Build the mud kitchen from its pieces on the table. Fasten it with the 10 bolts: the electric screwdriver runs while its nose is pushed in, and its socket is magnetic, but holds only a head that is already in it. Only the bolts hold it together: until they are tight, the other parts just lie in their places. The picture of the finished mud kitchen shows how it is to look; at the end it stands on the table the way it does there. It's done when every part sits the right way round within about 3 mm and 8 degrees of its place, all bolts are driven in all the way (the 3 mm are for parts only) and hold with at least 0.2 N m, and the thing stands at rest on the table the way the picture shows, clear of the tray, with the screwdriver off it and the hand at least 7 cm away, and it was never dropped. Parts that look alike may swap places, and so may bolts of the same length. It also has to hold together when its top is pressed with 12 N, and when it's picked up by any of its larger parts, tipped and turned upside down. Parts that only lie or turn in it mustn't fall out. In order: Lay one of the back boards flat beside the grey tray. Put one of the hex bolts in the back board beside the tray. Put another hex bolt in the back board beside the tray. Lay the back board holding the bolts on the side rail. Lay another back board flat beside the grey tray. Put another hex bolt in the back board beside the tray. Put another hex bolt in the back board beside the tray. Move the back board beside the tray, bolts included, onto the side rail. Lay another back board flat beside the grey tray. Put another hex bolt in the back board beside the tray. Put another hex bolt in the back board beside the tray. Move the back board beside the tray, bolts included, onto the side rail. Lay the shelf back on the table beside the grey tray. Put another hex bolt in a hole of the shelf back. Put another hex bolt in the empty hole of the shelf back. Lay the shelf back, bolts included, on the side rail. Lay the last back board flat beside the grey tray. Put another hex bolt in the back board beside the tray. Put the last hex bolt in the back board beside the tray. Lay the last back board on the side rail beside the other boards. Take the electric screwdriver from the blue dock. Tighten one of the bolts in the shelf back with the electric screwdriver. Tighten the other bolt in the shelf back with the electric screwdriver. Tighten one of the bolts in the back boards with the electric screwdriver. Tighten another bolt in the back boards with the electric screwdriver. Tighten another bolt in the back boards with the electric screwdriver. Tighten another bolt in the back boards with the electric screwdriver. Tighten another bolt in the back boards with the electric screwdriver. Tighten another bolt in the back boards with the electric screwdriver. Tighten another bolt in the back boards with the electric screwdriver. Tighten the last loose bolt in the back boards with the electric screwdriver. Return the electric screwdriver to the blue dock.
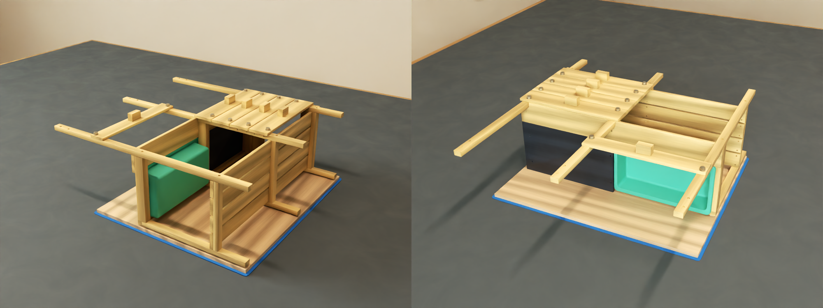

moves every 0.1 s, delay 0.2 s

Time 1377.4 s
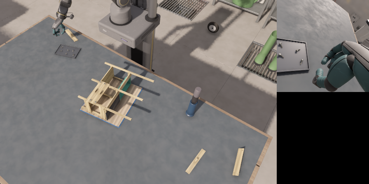C553 R374765563512599490418504443006t514526591i515552592m505537562e428659552

R504498492498483500500
R504499493498486501500
R503499496499491501500
R502500498499496500500
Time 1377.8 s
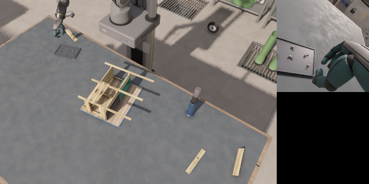C553 R376764559514598490436501423005t515527591i515552592m505537562e426661553

hold
hold
R499499500500500500500
hold
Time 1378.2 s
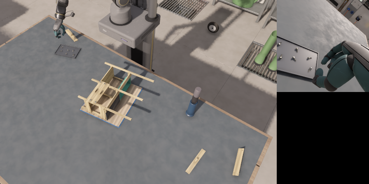C553 R376764558514598489443500418005t515527591i515552592m505537562e425661553

hold
R500500499
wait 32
R500500499500498500500
R500501497500495500500
R500502494500490500500
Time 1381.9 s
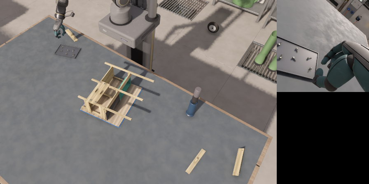C553 R376764558514598489443500418005t515527591i515552592m505537562e425661553

R500503491500485501500
R499504489501481501500
R499505487501479501500
R498504486500479501500e494514493
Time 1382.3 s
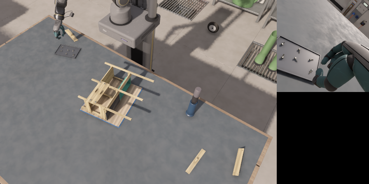C553 R376764556515598491450500414005t515527591i515552592m505537562e424663553

R499505487500479501500
R499505488500479501500
R500505488500479501500
R500505488500479501500
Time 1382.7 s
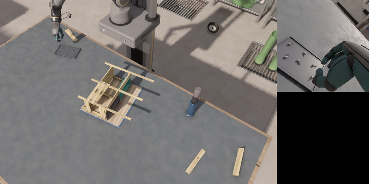C553 R376766551515599496477499403005t515527591i515552592m505537562e422668551

R500505488500479501500
R500505487500479501500
R501505488500478501500
R501505488500478502500
